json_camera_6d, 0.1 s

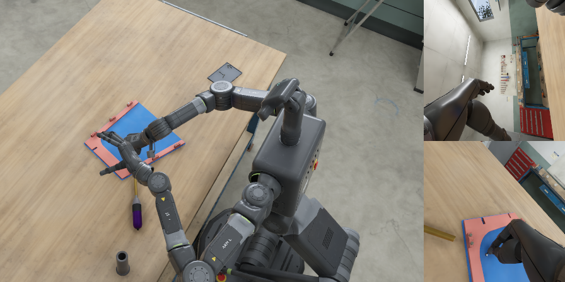R -318 69 1914, -11 59 80, -99 -12 -5, 0, tips 11 50 121, 19 40 121, 6 45 63, -10 43 56, -21 42 51. L -348 43 1541, -97 5 23, 2 99 -12, 96, tips 15 12 123, 21 -106 124, 4 -107 125, -13 -107 121, -27 -101 104. Base. Camera 1631, 12 -58 -80
{"right": {"position": [-0.318, 0.069, 1.914], "rotation": [-0.070, 0.798, -0.599, -0.991, -0.125, -0.050], "gripper": 0.000, "thumb": [0.011, 0.050, 0.121], "index": [0.019, 0.040, 0.121], "middle": [0.006, 0.045, 0.063], "ring": [-0.010, 0.043, 0.056], "little": [-0.021, 0.042, 0.051]}, "left": {"position": [-0.348, 0.043, 1.541], "rotation": [0.235, 0.113, 0.965, 0.024, 0.992, -0.122], "gripper": 0.096, "thumb": [0.015, 0.012, 0.123], "index": [0.021, -0.106, 0.124], "middle": [0.004, -0.107, 0.125], "ring": [-0.013, -0.107, 0.121], "little": [-0.027, -0.101, 0.104]}, "base": [0.000, 0.000, 0.000]}

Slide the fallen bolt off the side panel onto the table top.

{"right": {"position": [-0.318, 0.068, 1.912], "rotation": [-0.070, 0.798, -0.599, -0.991, -0.124, -0.051], "gripper": 0.000, "thumb": [0.016, 0.053, 0.120], "index": [0.019, 0.039, 0.121], "middle": [0.007, 0.045, 0.063], "ring": [-0.011, 0.043, 0.056], "little": [-0.021, 0.042, 0.051]}, "left": {"position": [-0.348, 0.043, 1.541], "rotation": [0.235, 0.113, 0.965, 0.024, 0.992, -0.122], "gripper": 0.096, "thumb": [0.015, 0.012, 0.123], "index": [0.021, -0.106, 0.124], "middle": [0.004, -0.107, 0.125], "ring": [-0.013, -0.106, 0.121], "little": [-0.029, -0.105, 0.102]}, "base": [0.000, 0.000, 0.000]}
